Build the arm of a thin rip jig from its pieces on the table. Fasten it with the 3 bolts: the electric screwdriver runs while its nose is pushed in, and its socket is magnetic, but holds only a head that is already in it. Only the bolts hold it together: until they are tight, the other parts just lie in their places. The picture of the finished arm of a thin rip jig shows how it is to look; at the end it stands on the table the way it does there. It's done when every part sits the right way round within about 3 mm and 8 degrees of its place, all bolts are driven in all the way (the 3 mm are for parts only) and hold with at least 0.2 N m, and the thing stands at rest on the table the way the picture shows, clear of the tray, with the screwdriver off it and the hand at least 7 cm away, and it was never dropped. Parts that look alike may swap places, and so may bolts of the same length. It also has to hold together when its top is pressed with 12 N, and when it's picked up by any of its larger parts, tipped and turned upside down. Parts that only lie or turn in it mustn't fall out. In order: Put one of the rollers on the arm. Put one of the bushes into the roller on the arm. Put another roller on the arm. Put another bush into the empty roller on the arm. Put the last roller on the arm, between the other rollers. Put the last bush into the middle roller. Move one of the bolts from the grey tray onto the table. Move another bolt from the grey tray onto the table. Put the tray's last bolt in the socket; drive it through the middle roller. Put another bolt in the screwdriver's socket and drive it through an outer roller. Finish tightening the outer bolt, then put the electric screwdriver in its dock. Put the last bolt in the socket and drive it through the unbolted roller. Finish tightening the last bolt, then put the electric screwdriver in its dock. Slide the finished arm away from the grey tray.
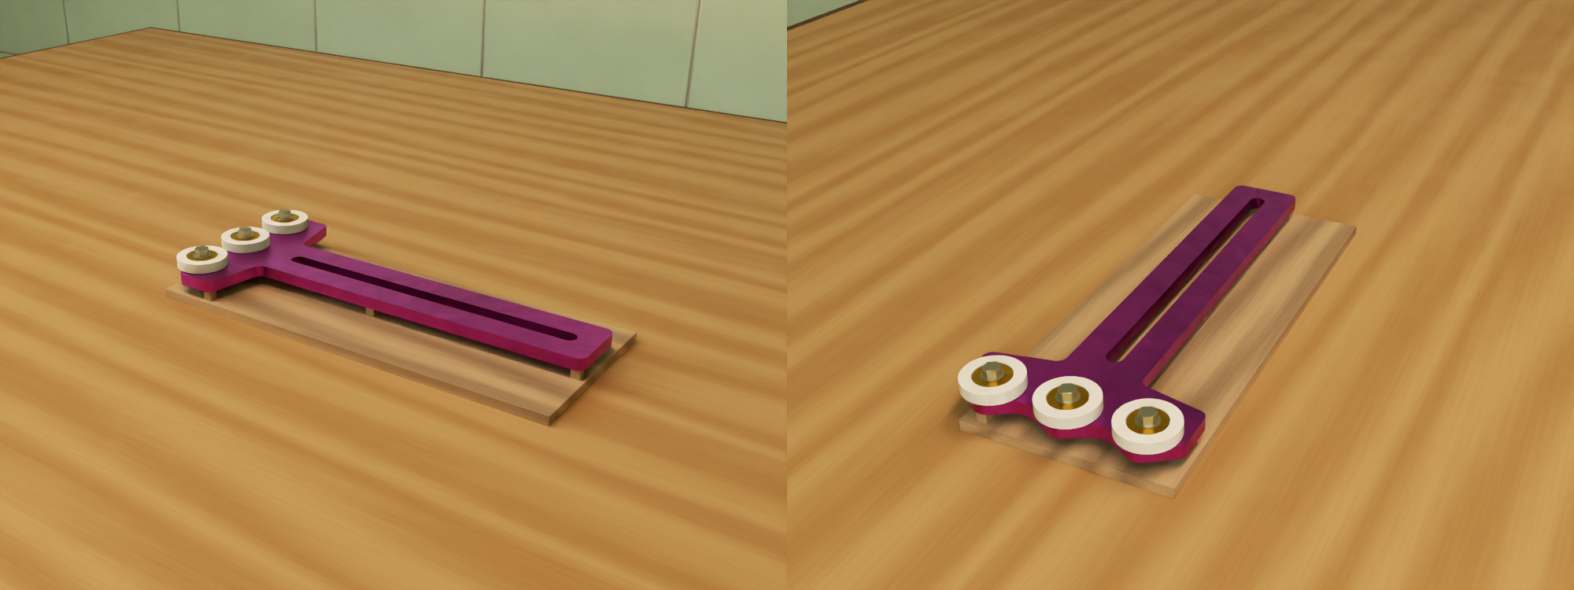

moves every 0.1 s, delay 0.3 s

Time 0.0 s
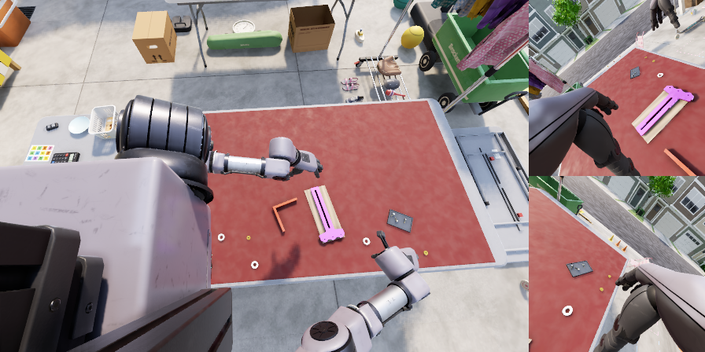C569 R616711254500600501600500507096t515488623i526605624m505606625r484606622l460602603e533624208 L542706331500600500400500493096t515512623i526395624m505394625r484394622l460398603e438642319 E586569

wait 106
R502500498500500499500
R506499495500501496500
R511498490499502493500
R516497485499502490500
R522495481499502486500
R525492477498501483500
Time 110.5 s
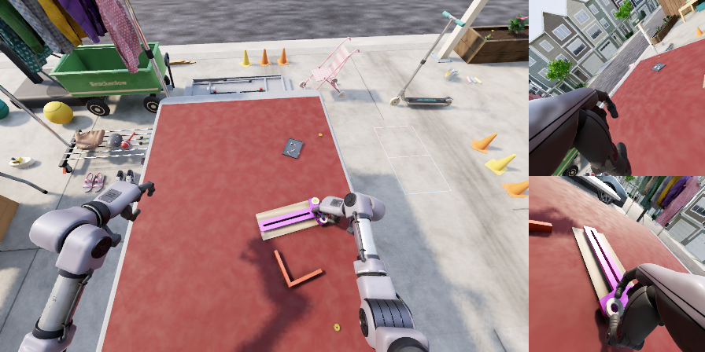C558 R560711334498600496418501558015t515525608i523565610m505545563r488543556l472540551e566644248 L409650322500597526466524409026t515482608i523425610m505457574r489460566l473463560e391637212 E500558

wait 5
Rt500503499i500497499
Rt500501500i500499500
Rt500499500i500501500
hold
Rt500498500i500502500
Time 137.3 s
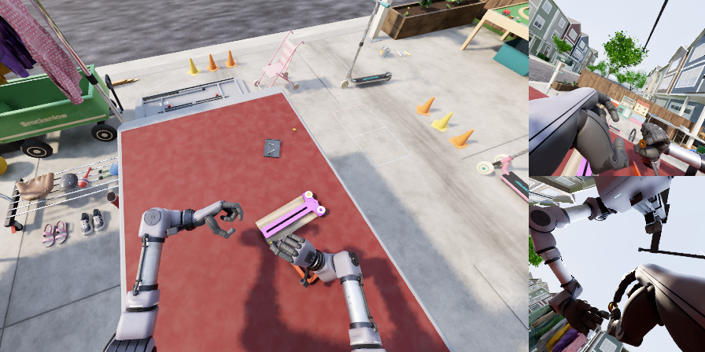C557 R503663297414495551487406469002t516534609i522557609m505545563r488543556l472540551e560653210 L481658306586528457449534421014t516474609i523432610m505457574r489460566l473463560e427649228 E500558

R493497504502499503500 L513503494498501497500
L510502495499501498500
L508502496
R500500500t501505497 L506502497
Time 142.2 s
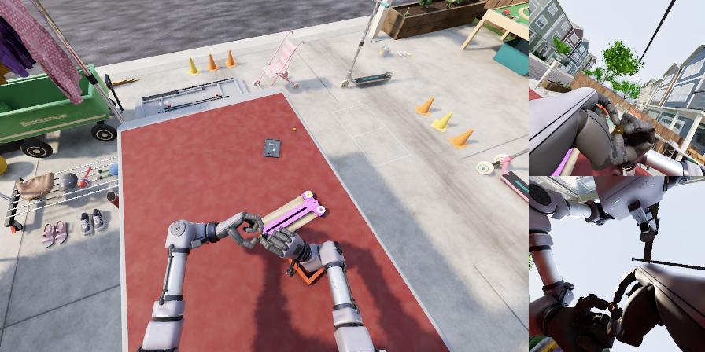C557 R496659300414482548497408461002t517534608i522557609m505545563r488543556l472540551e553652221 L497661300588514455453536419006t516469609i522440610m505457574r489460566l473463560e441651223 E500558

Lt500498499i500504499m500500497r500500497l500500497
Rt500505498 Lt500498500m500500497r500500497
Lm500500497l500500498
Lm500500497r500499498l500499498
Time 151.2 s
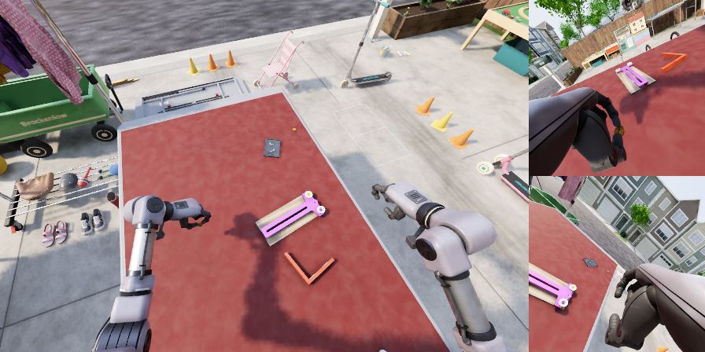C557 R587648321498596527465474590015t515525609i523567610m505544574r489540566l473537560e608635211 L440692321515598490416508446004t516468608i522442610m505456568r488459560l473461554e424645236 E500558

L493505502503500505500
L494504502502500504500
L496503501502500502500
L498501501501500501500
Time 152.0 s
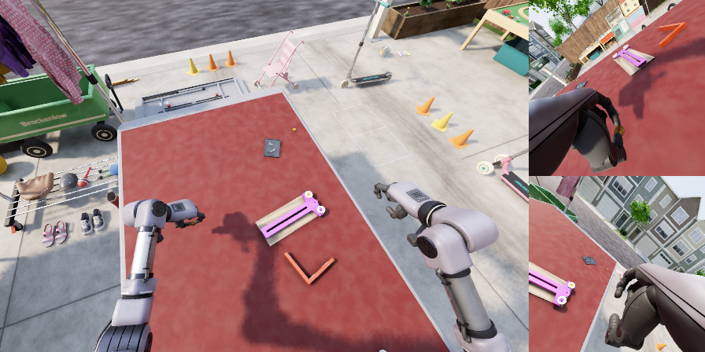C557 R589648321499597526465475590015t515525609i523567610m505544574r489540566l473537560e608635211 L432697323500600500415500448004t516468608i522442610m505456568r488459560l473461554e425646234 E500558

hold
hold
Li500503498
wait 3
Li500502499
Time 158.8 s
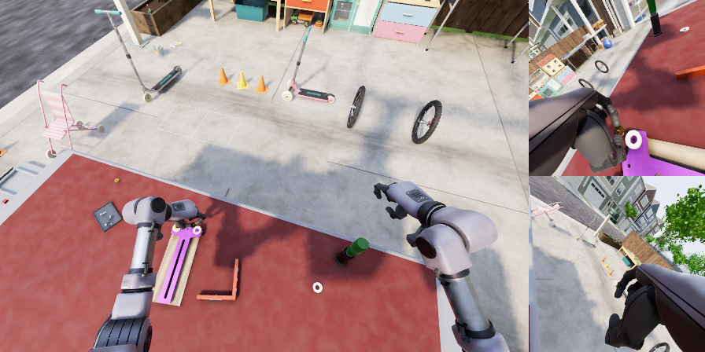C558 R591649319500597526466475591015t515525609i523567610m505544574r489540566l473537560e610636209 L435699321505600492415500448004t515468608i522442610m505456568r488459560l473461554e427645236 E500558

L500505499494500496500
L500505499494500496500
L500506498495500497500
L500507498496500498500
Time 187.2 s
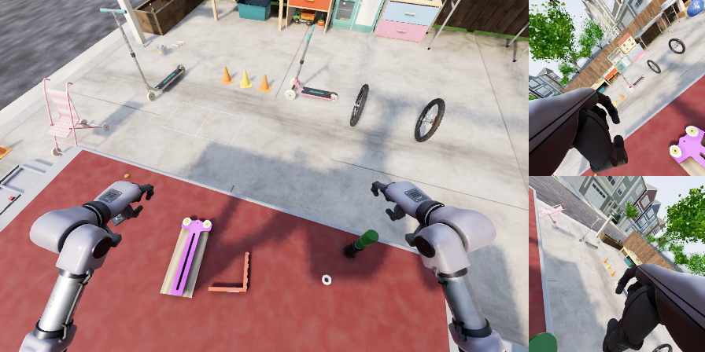C558 R589649323499597525464476590027t515518609i523575610m505544574r489540566l473537560e610636214 L412648321500597526467524409009t516471608i522437610m505457574r489460566l473463559e394636211 E500558

R460498494494494499500
R455498493493493499500
R456500491493493499500
R459503488493493499500
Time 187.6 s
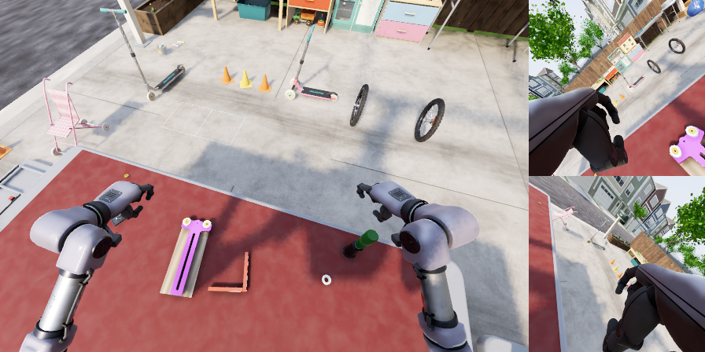C558 R577648321499598520458482589027t515518609i523575610m505544574r489540566l473537560e597644219 L412648321500597526467524409009t516471608i522437610m505457574r489460566l473463559e394636211 E500558

R466509485494493499500
R473516481495494499500
R481523478495496500500
R488529474496497500500
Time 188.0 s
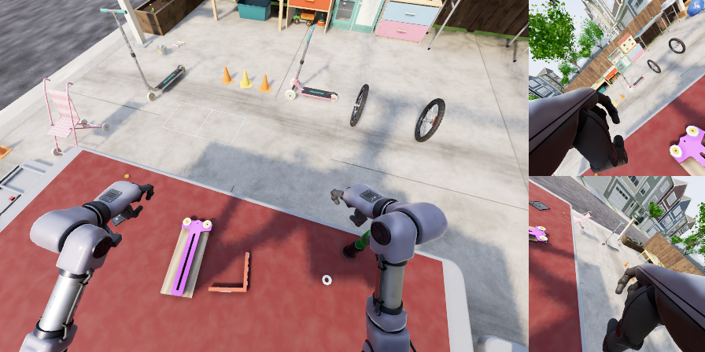C558 R558649315499599511448490585027t515518609i524575610m505544574r489540566l473537560e568651228 L412648321500597526467524409009t516471608i522437610m505457574r489460566l473463559e394636211 E500558

R493533471497497499500
R495536470497497499500
R498537471498497500500
R502537472498498500500
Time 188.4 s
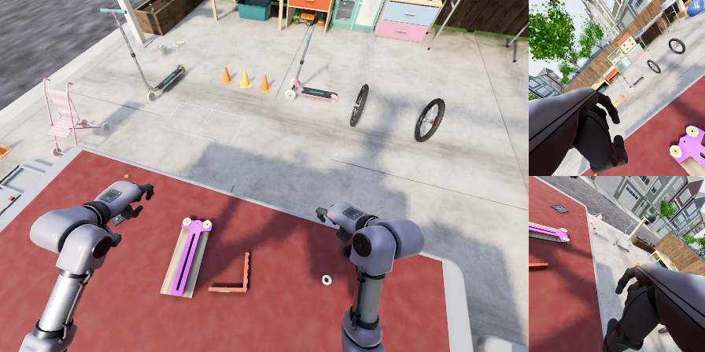C558 R551659305499600504443496582027t515518609i524575610m505544574r489540566l473537560e554653220 L412648321500597526467524409009t516471608i522437610m505457574r489460566l473463559e394636211 E500558

R506537473498499500500
R508537475499499500500
R511534478
R512530482500499500500
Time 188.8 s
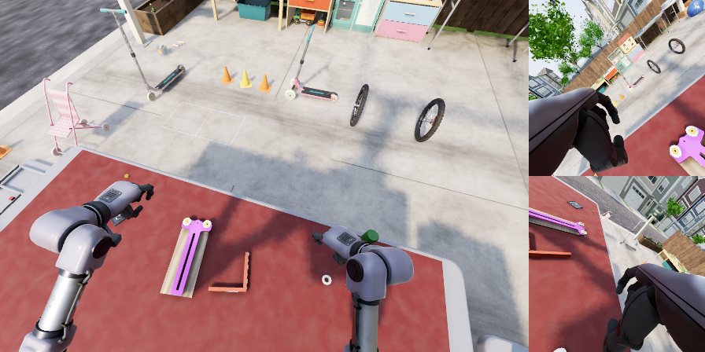C558 R551676292500600501440499580027t515518609i524575610m505544574r489540566l473537560e553654202 L412648321500597526467524409009t516471608i522437610m505457574r489460566l473463559e394636211 E500558

R513527485
R512523489
R509516492
R505510495
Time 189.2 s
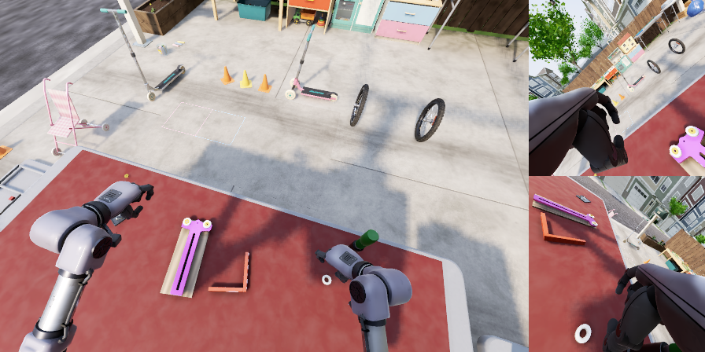C558 R556690283500600500439500579027t515518609i524575610m505544574r489540566l473537560e562652188 L412648321500597526467524409009t516471608i522437610m505457574r489460566l473463559e394635211 E500558

R503506497
hold
R500501500
hold
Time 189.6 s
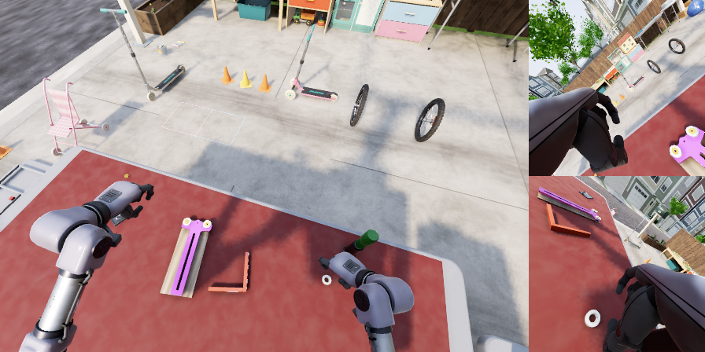C558 R559697280500600500439500579027t515518609i524575610m505544574r489540566l473537560e569650182 L412648321500597526467524409009t516471608i522437610m505457574r489460566l473463559e394636211 E500558

hold
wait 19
R499505499
R498511498
R498519497
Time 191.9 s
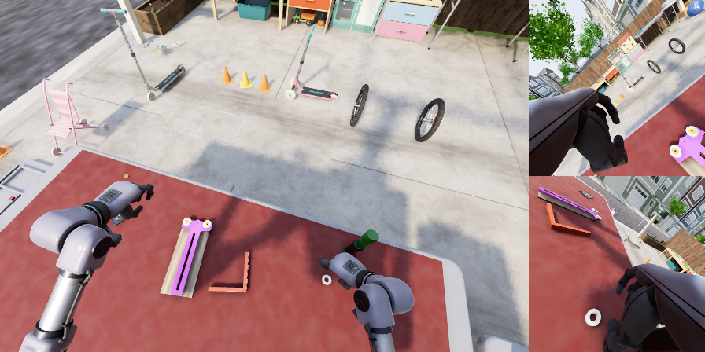C558 R559697280500600500439500579027t515518609i524575610m505544574r489540566l473537560e569650182 L412648321500597526467524409009t516471608i522437610m505457574r489460566l473463559e394636211 E500558

R498525497
R498527497
R498524497
R499519499
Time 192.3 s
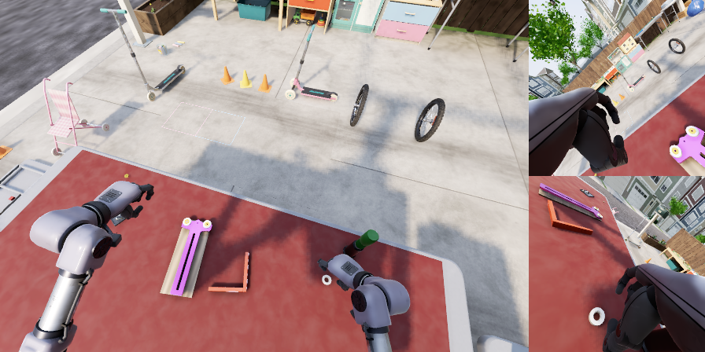C558 R559702279500600500439500579027t515518609i524575610m505544574r489540566l473537560e568650181 L412648321500597526467524409009t516471608i522437610m505457574r489460566l473463559e394636211 E500558

R500514500
R501509500
R501507500
R500505500
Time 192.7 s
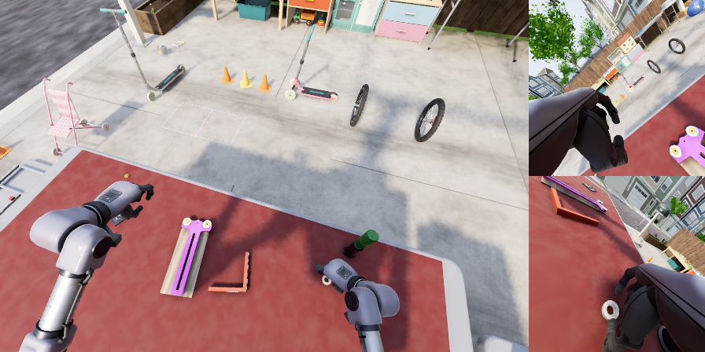C558 R558713278499600500439500579027t515518609i524575610m505544574r489540566l473537560e565650182 L412648321500597526467524409009t516471608i522437610m505457574r489460566l473463559e394636211 E500558

R500503500
R500502500
hold
hold
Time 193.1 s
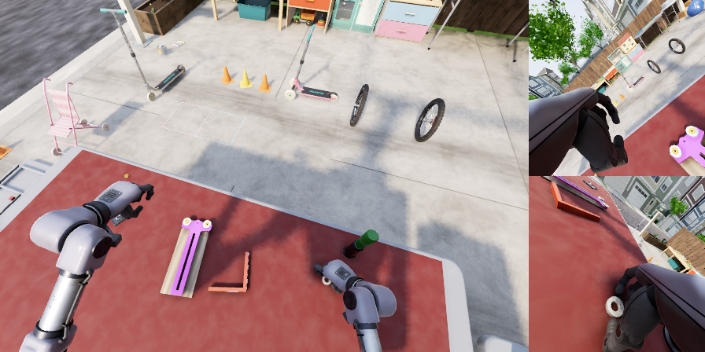C558 R558716278500600500439499579027t515518609i523575610m505544574r489540566l473537560e565651182 L412648321500597526467524409009t516471608i522437610m505457574r489460566l473463559e394636211 E500558

hold
hold
hold
hold
hold
Ri500500501
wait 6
Rt501502500i500499500
R500501499t500502500
R500499499
Rt500505500i500496500
Rt500505500i500495500
Ri500495500
Rt500502500i500495500
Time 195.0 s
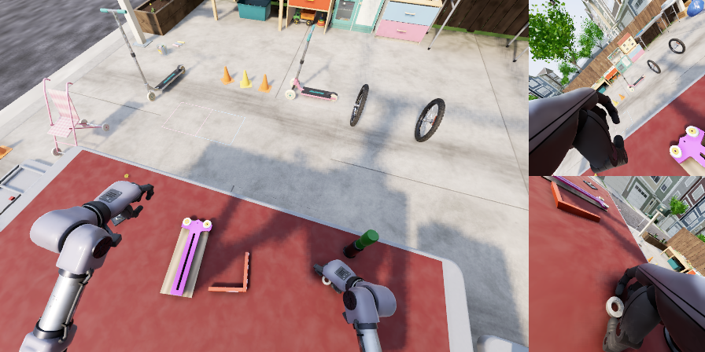C558 R558716278500600500439499579025t515519608i523574609m505544574r489540566l473537560e565651182 L412648321500597526467524409009t516471608i522437610m505457574r489460566l473463559e394636211 E500558

Ri500495500
Rt500502500i500500501
Rt500499499i500499499
Rt500502499i500497498m500500497r500500497l500500498
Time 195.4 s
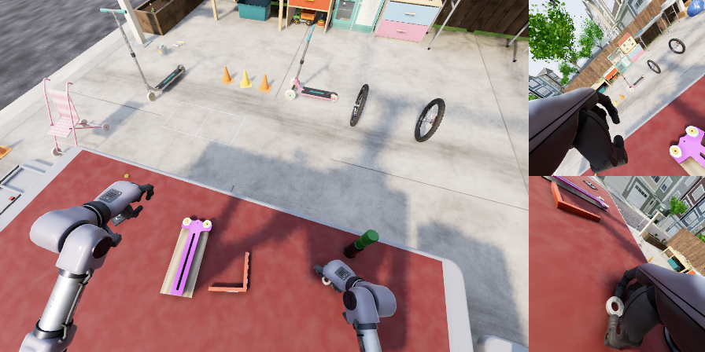C558 R558716278500600500439499579017t516524608i523567610m505544574r489540566l473537560e565651182 L412648321500597526467524409009t516471608i522437610m505457574r489460566l473463559e394636211 E500558

Ri500495498
Rt501503499m500500497r500500497l500500497
Rt501504499m500500497r500500497
Ri500496499m500500497r500500497l500500498
Rm500500497r500500497l500500498
Rt500503499m500500497l500500498
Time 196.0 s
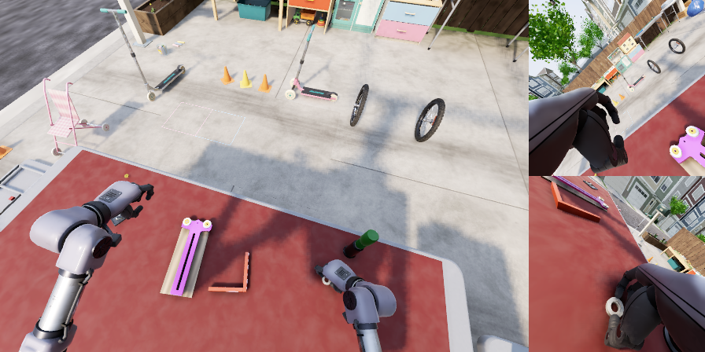C558 R558716278500600500439499579016t515524608i523566609m505544571r489540563l473537557e565651182 L412648321500597526467524409009t516471608i522437610m505457574r489460566l473463559e394636211 E500558

Rm500500497r500501498l500501498
hold
Rr500501499l500501499
Rr500501499l500501499
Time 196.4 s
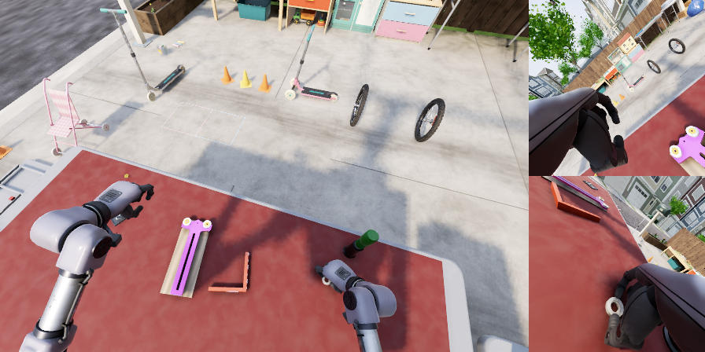C558 R558715278500600500439500579015t516525608i523566609m505544567r489540560l473537555e565651182 L412648321500597526467524409009t516471608i522437610m505457574r489460566l473463559e394636211 E500558

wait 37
R499499500
R499497500
R500492500
R501486500i500495498m500501499l500500499
R501480500t501503499m500501498r500501499l500501499
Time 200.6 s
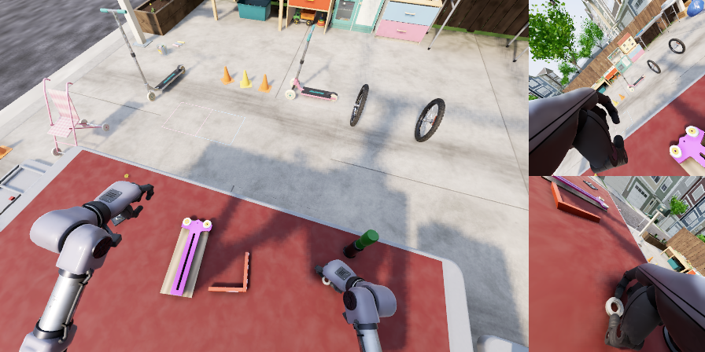C558 R558715278500600500439500579015t515525608i523566609m505544565r488542558l472539553e565651182 L412648321500597526467524409009t516471608i522437610m505457574r489460566l473463559e394636211 E500558

R500477500l500501499
R500475500
R500474500t500504499r500500499
R500479500
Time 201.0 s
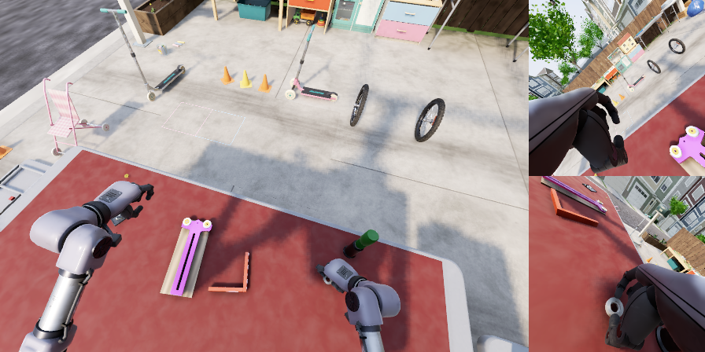C558 R558709278500600501439499579015t515525608i523566609m505545564r488542558l472539552e566650181 L412648321500597526467524409009t516471608i522437610m505457574r489460566l473463559e394636211 E500558

R499487501
R499493501
hold
hold
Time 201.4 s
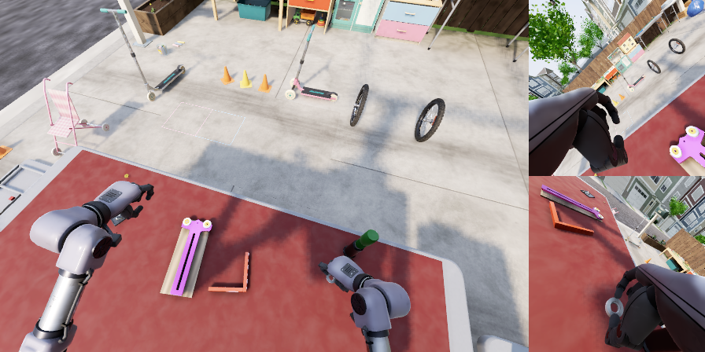C558 R558699278500600501439499579015t515525608i523566609m505545564r488543556l472540552e567650180 L412648321500597526467524409009t516471608i522437610m505457574r489460566l473463559e394636211 E500558

hold
hold
hold
hold
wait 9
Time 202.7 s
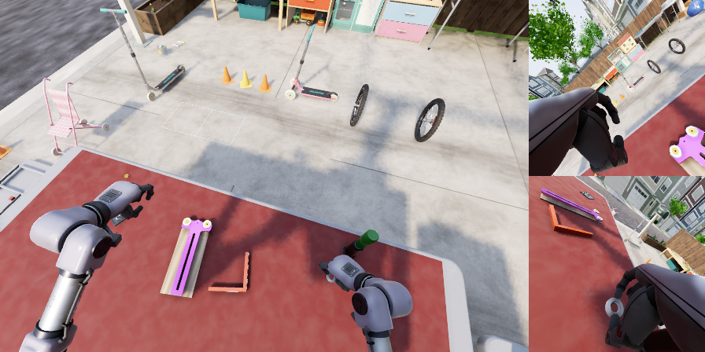C558 R558697278500600500439500579015t515525609i523566609m505545564r488543556l472540552e567650180 L412648321500597526467524409009t516471608i522437610m505457574r489460566l473463559e394636211 E500558

Rt501504498
hold
B500500502
B501499507
B502498515
B503497524
B503497532
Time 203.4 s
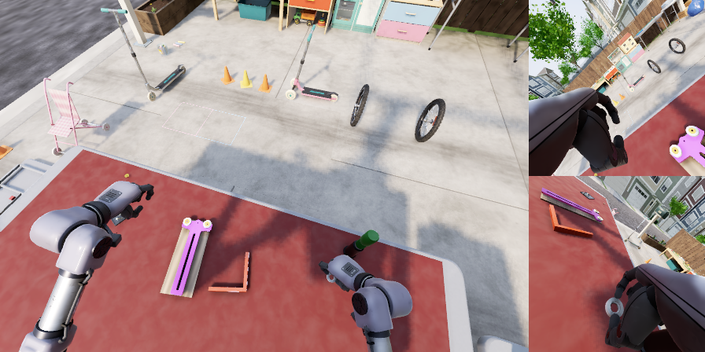C558 R558697278500600500439500579015t515525608i523566609m505545564r488543556l472540552e567650180 L411648321500597526467524409009t516471608i522437610m505457574r489460566l473463559e394636211 E500558

B504496539
B505495546
B505495553
B506494559
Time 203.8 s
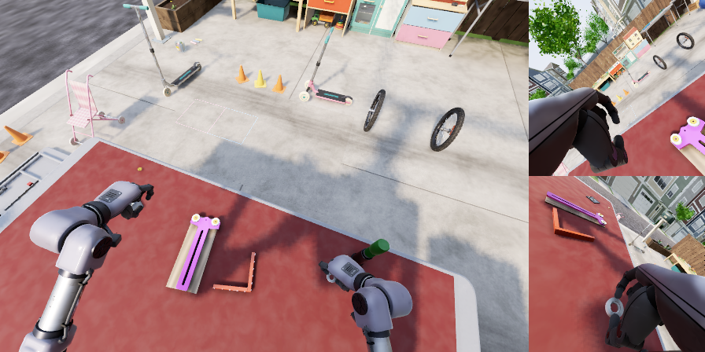C558 R555700276500600500439500579015t515525608i523566609m505545564r488543556l472540552e564653178 L409651319500597526467524409009t516471608i522437610m505457574r489460566l473463559e391638211 E500558

B507493565
B508493570
B508493573
B508492577
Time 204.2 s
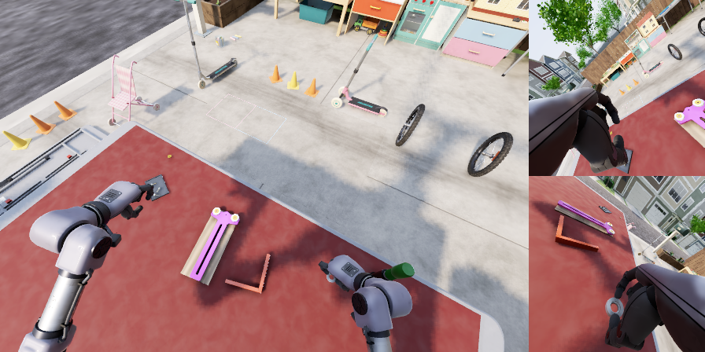C558 R552696276500600500438500579015t515525608i523566609m505545564r488543556l472540552e561648176 L405647318500597526467524409009t516471608i522437610m505457574r489460566l473463559e388634210 E500558

B508492577
B509492581
B509492582
B509492582
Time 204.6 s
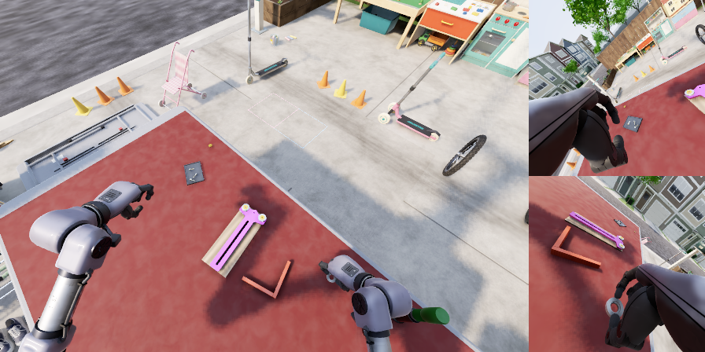C558 R554698277500600500437500578015t515525608i523566609m505545564r488543556l472540552e564650178 L406649317499597526469525408009t516471608i522437610m505457574r489460566l473463559e391636209 E500558

B508492581
B508492579
B508493577
B508493573
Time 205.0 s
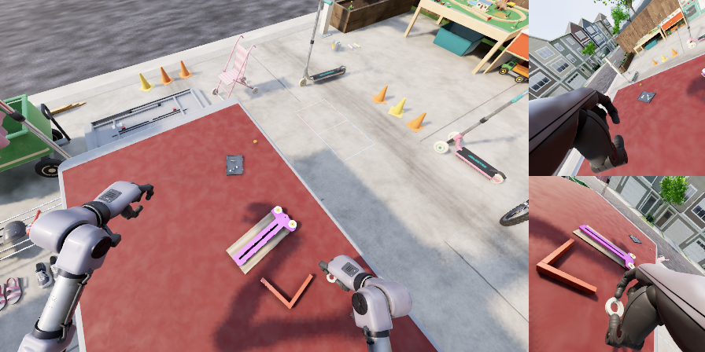C558 R555697277500600500437500578015t515525608i523566609m505545564r488543556l472540552e565650177 L408648317500597526469525408009t516471608i522437610m505457574r489460566l473463559e392635209 E500558

B508493569
B507493564
B506494559
B506495554
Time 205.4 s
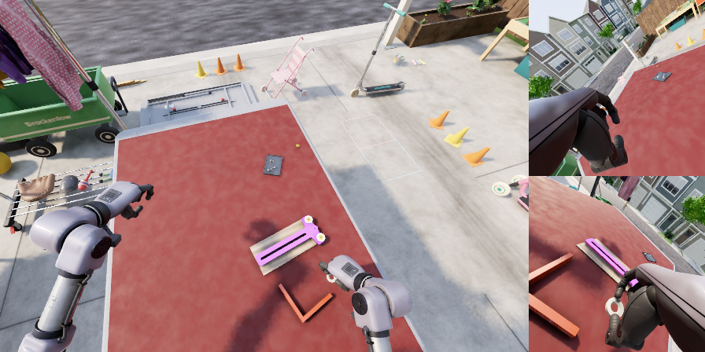C558 R554698279500600500438500578015t515525608i523566609m505545564r488543556l472540552e563651179 L407649320500597526468525408009t516471608i522437610m505457574r489460566l473463559e390636212 E500558

B505495547
B504496540
B503497533
B502497525
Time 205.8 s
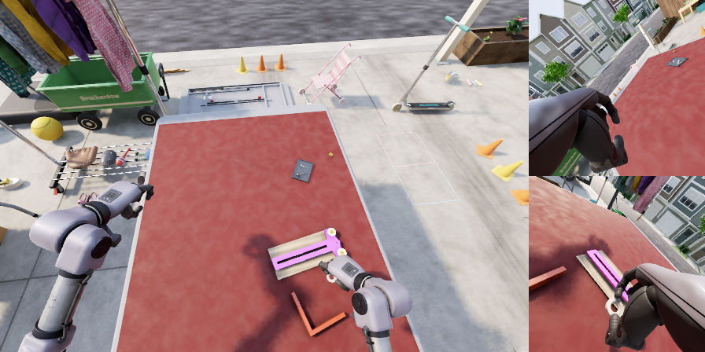C558 R553697280500600500439500579015t515525608i523566609m505545564r488543556l472540552e561650181 L406648322500597526467525409009t516471608i522437610m505457574r489460566l473463559e389635214 E500558

R500500500 B502498517
B501499509
hold
hold
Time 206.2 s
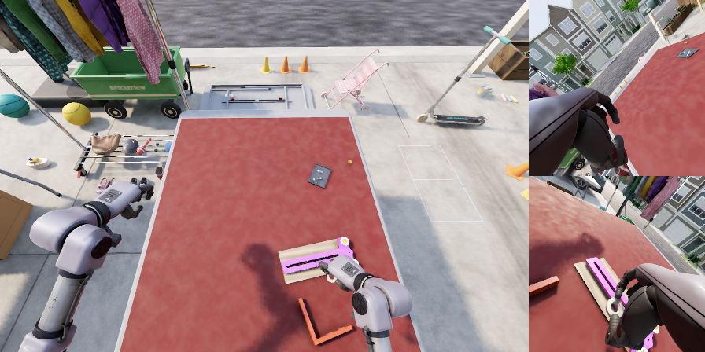C558 R550701275500600500441500580015t515525608i523566609m505545564r488543556l472540552e557654177 L404652321501597526465525410009t516471608i522437610m505457574r489460566l473463559e384639212 E500558

hold
Rt502504499
hold
hold
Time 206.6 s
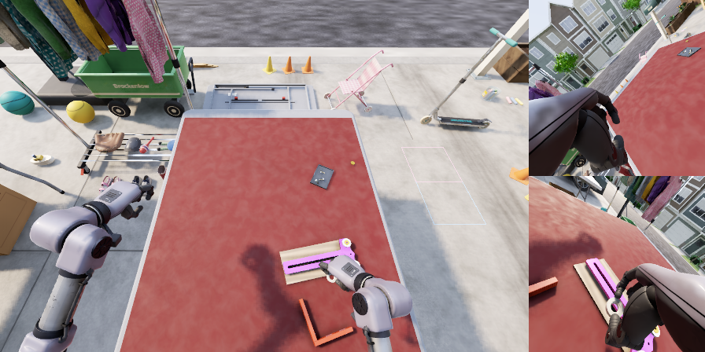C558 R550701275500600500441500581015t515525608i523566609m505545564r488543556l472540552e557654177 L405652322501597526464524410009t516471608i522437610m505457574r489460566l473463559e384639212 E500558

Rt500504498
hold
hold
hold
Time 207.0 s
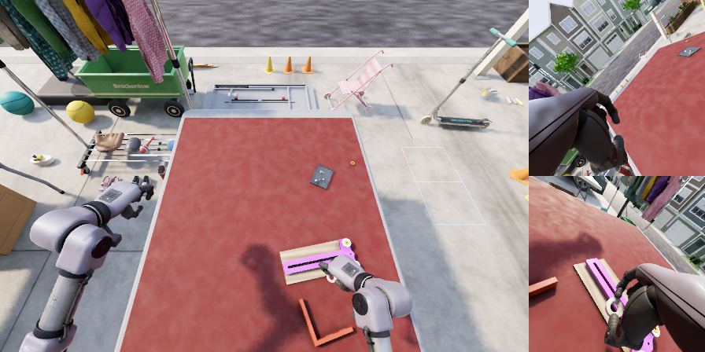C558 R550701275500600500441500581016t516525609i523566609m505545564r488543556l472540552e557654177 L405652322500597526464524410009t516471608i522437610m505457574r489460566l473463559e384639212 E500558

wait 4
R501500501
R504500503500498500500
R508500507500496500500
R512500511500495500500
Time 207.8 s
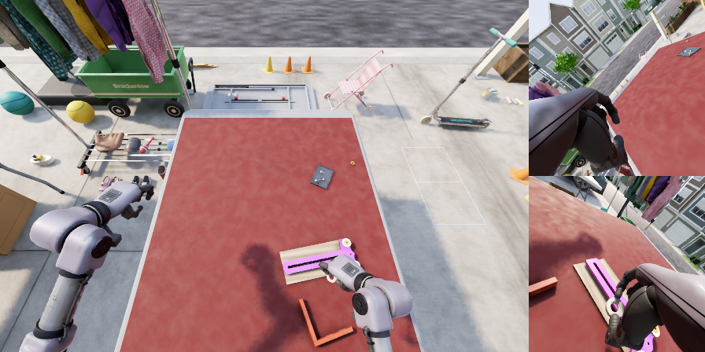C558 R550701275500600500441500581015t515525608i523566609m505545564r488543556l472540552e557654177 L405652322501597526464524410009t516471608i522437610m505457574r489460566l473463559e384639212 E500558

R516500516500493500500
R520499520500491500500
R524499523500489500500
R527500526500488501500
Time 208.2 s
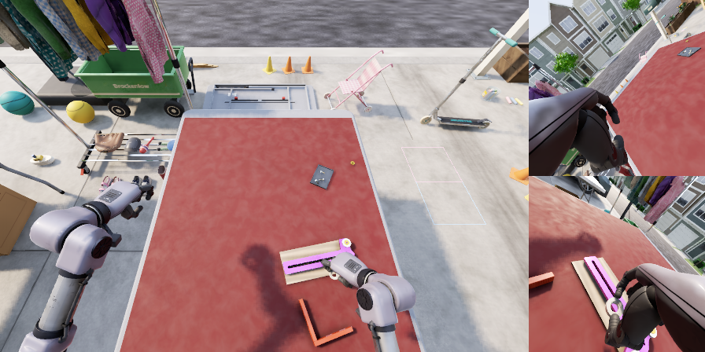C558 R553701278500600500437500578015t515525608i523566609m505545564r488543556l472540552e563654180 L405652322501597526464524410009t516471608i522437610m505457574r489460566l473463559e384639212 E500558

R528500526500488501500
R526499523500489500500
R521500519500491500500
R516500516500493500500
